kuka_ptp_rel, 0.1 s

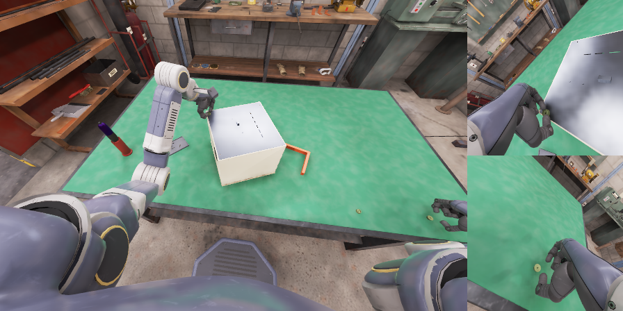R joints 71 57 10 33 28 -82 -80, 342 -717 780, 0 0 -100, 100 0 0, 14, tips 17 27 106, 17 67 108, 6 43 74, -10 40 66, -21 39 59. L joints 18 51 -24 87 25 -95 1, 595 174 957, 0 0 -100, -96 26 0, 4, tips 17 -32 107, 18 -59 108, 7 -44 70, -10 -41 62, -21 -40 56. Torso joints 530. Base. Camera 105 7 1381, 57 7 -82, 13 -99 0

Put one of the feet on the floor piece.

R: GRIP(13.5)
L: PTP_REL {A1 0.00, A2 -0.06, A3 -0.01, A4 -0.02, A5 -0.03, A6 0.07, A7 -0.01}
L: GRIP(2.4)
